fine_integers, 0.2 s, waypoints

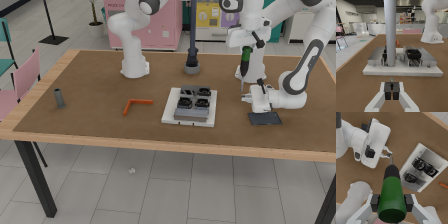R 453 268 353, 1 1 -100, 44 -90 0, 37. L 450 285 102, 0 -100 -1, -100 0 -1, 2. Camera 1746 107 939, -80 -12 -59, -13 99 -3
45307,26836,35332,-30542,-7116,-177,3680,44984,28498,10198,12107,-12199,12116,225

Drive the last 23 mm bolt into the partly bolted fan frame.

45303,26836,35466,-30540,-7116,-174,0,44872,27809,10298,12108,-12199,12116,426
